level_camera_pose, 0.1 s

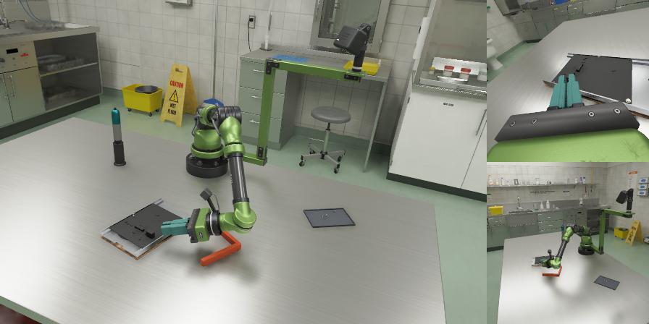R -170 643 848, -96 25 7, 8 0 100, 6. Camera 703, 3 44 90, 100 -7 0
R458661462404525507508500600006

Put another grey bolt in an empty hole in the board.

R458662462404525507507500600005
